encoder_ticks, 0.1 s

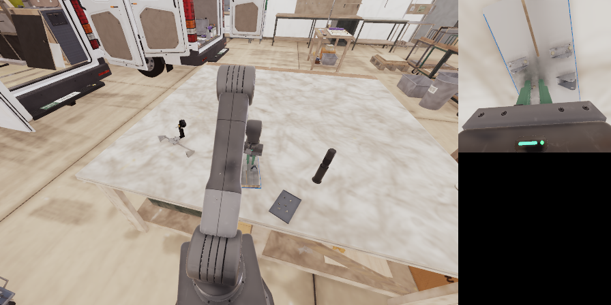R joints 16 57 78 0 48 6, 568 -218 35, -3 1 -100, 38 93 -1, 16. Torso joints 449. Base. Camera -85 -12 736, 72 -10 -68, -13 -99 0
2235,2693,2931,2049,2590,2113,16,449,0,0,2048

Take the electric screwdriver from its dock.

2236,2688,2931,2049,2594,2113,16,449,0,0,2048
